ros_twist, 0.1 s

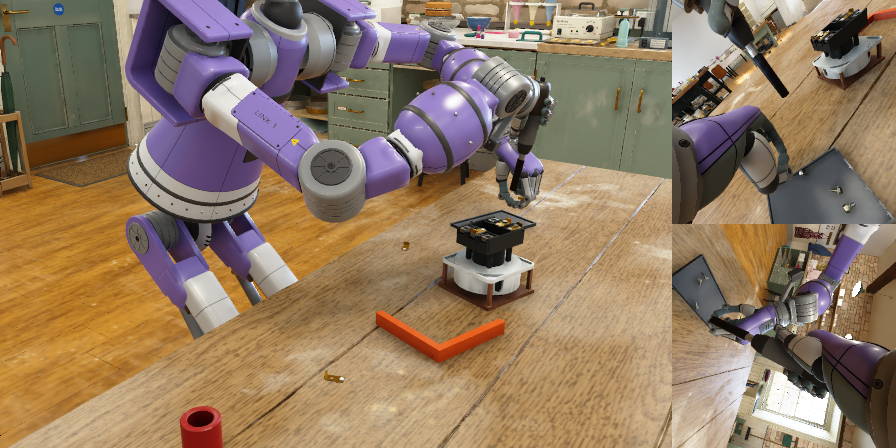R 540 220 1000, 60 69 -41, -74 67 6, 0, tips 65 96 79, 21 36 80, 5 32 72, -11 30 66. L 460 268 814, 3 0 -100, -92 40 -2, 0, tips 18 -39 107, 19 -52 108, 6 -44 67, -10 -41 59. Base. Camera 883 -948 1254, -53 77 -36, 82 57 0

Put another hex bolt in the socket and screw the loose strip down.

right_twist: {linear: {x: 0.000, y: 0.000, z: 0.000}, angular: {x: 0.00, y: 0.00, z: 0.00}}
right_gripper: {position: 0.000}
right_thumb: {thumb_x: 0.000, thumb_y: 0.000, thumb_z: 0.000}
right_index: {index_x: 0.000, index_y: 0.000, index_z: 0.000}
right_middle: {middle_x: 0.000, middle_y: 0.000, middle_z: 0.000}
right_ring: {ring_x: 0.000, ring_y: 0.000, ring_z: 0.000}
left_twist: {linear: {x: 0.000, y: -0.009, z: 0.003}, angular: {x: 0.03, y: -0.03, z: -0.70}}
left_gripper: {position: 0.000}
left_thumb: {thumb_x: 0.000, thumb_y: -0.010, thumb_z: 0.000}
left_index: {index_x: 0.000, index_y: 0.010, index_z: 0.000}
left_middle: {middle_x: 0.000, middle_y: 0.000, middle_z: 0.000}
left_ring: {ring_x: 0.000, ring_y: 0.000, ring_z: 0.000}
cmd_vel: {linear: {x: 0.000, y: 0.000}, angular: {z: 0.00}}
